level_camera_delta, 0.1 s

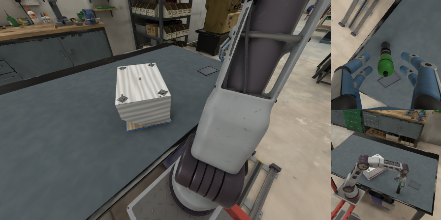R 343 237 609, 0 100 0, -100 0 7, 69, tips 19 -43 147, 18 42 147, -18 42 147, -18 -42 147. Base. Camera 436, 0 72 70, 100 0 0

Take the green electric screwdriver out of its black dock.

R501527500500500500471t500516498i500478496m500478496r500522496
